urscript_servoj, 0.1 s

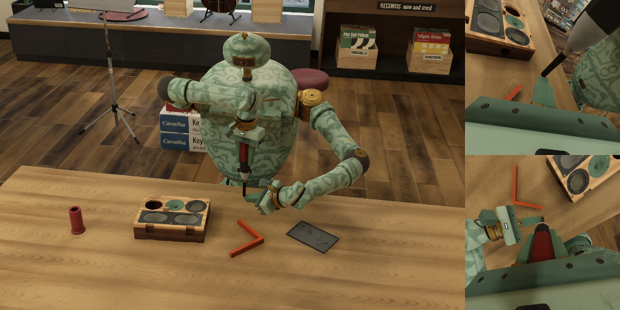R joints 136 1 -96 75 -99 114 57, 509 47 247, 0 -1 -100, -36 -93 1, 31. L joints 87 37 -76 84 -70 91 -89, 510 63 100, -45 -78 -43, -89 33 32, 0. Torso joints 167. Base. Camera 1923 235 1089, -85 -14 -50, -16 99 1
servoj([2.3693, 0.0192, -1.6681, 1.3130, -1.7276, 1.9920, 0.9897]) # right
rq_move(182) # right
servoj([1.5246, 0.6520, -1.3224, 1.4677, -1.2149, 1.5961, -1.5603]) # left
rq_move(255) # left
set_torso([0.167])
set_base([0.000, 0.000, 0.0000])

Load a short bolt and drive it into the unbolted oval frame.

servoj([2.3705, 0.0203, -1.6665, 1.3130, -1.7266, 1.9926, 0.9888]) # right
rq_move(196) # right
servoj([1.5240, 0.6528, -1.3222, 1.4688, -1.2145, 1.5950, -1.5601]) # left
set_base([0.000, 0.000, -0.0003])
